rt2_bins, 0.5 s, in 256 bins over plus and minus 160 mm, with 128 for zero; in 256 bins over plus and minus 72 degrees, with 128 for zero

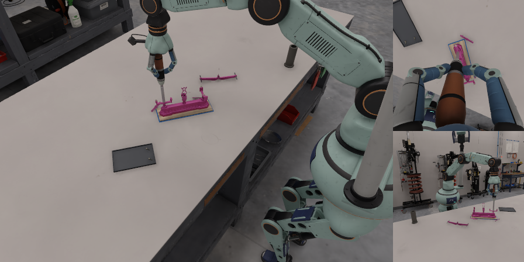R 629 154 212, 1 3 -100, 9 -100 -2, 22, tips 0 -25 144, 14 7 142, -14 7 142. Base. Camera -13 787 836, 42 -55 -73, -80 -60 -1

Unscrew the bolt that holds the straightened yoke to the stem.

0 131 130 127 128 128 214 242 128 128 128 128 128 128 128 128 128 128 128 128
